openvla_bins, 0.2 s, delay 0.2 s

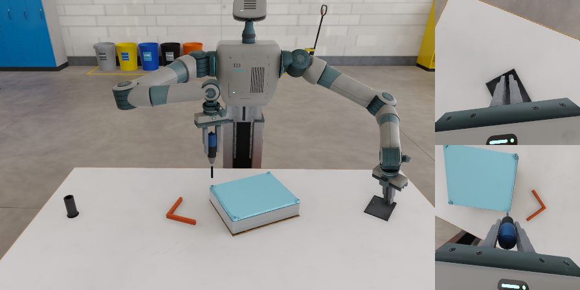R -24 20 1352, 0 88 47, -93 18 -33, 37. L 751 241 1430, 28 76 59, 52 40 -76, 10. Base. Camera 896, -1 -89 -46

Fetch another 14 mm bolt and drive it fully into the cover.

128 128 128 128 128 128 1 129 129 129 128 128 128 20 128 128 128
